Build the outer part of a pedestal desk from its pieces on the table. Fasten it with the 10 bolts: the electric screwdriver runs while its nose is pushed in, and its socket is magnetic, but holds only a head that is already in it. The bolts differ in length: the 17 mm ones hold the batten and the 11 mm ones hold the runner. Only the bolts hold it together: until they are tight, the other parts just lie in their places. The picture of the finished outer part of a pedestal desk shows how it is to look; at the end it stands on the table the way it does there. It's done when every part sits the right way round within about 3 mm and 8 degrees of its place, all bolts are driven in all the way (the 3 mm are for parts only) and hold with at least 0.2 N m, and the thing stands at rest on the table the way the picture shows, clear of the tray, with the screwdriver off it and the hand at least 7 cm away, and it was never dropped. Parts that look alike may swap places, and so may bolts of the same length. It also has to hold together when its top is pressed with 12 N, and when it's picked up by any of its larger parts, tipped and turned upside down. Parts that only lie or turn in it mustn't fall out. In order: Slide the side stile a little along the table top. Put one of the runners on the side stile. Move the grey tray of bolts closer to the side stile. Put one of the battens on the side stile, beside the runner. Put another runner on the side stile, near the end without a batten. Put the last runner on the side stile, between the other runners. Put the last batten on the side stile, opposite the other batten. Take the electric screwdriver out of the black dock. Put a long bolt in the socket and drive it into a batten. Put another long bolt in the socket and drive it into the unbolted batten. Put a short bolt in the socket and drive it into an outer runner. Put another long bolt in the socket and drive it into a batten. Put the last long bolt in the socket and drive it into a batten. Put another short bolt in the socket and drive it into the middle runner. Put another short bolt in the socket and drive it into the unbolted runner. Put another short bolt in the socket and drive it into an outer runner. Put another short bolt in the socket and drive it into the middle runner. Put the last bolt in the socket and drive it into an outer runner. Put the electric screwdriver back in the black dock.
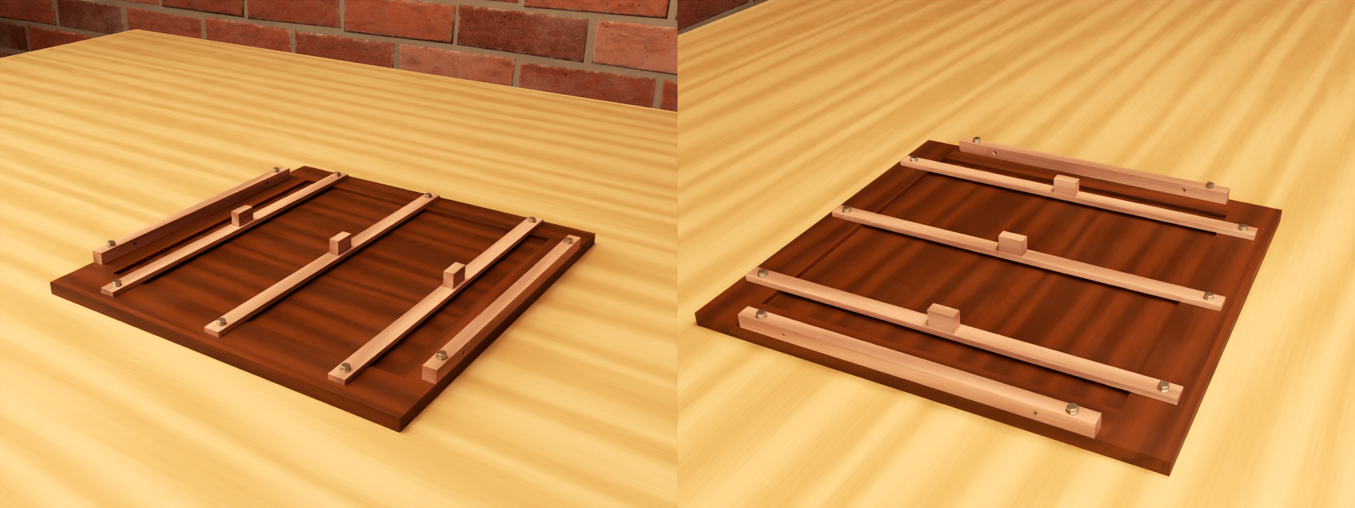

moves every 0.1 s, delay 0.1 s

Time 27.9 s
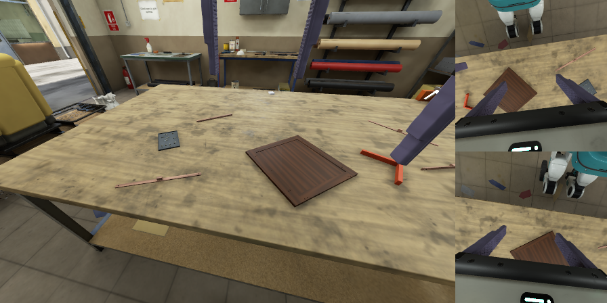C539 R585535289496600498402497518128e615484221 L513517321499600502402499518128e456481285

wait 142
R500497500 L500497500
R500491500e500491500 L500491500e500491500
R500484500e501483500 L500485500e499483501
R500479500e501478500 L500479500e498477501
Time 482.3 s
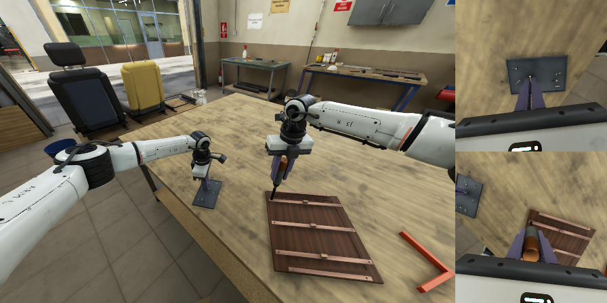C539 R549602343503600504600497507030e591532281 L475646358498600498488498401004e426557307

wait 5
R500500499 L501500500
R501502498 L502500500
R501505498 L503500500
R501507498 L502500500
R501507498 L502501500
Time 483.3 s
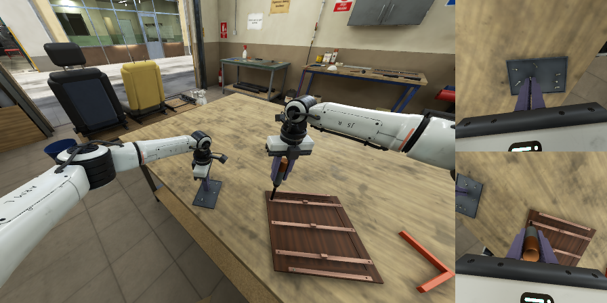C539 R549603343502600505600497507030e592532281 L476646358498600498488498401004e427557307

R500506499
R500506499 L501501500500500500495
R501506498
R501506498
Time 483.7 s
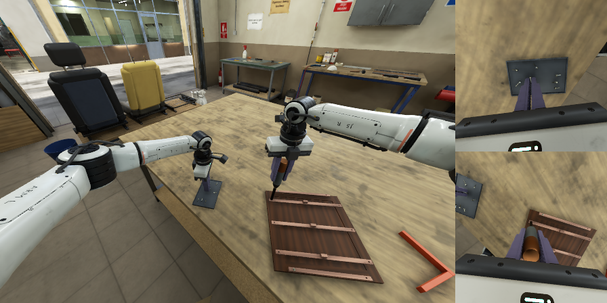C539 R549603343503600505600497507030e592532281 L476646358498600498488498401003e427557308

R501506498
R501507498
R502507498
R502506499
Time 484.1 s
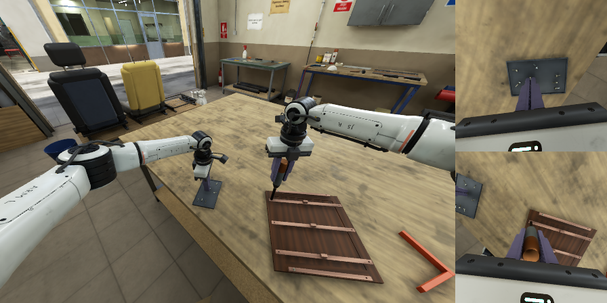C539 R549603343502600505600497507030e593532281 L476646358498600498488498401002e427557308

hold
R501506500
R500507499
hold
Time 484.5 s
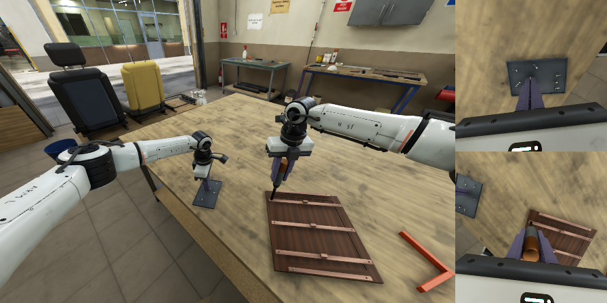C539 R549604343502600505600498507030e592532281 L476646358498600498488498401002e427557308

hold
L501498500
L504492498
R501507499 L510487496501499496500
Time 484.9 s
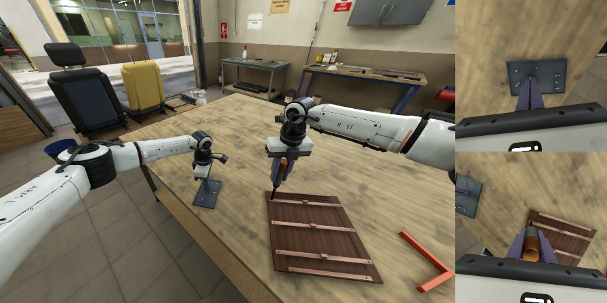C539 R549604343503600505600497507030e592532281 L477645358498600498488498401002e427557308

L517487493501498489500
L524490491500498481500
L529493490500498475500
L532494489500497471500
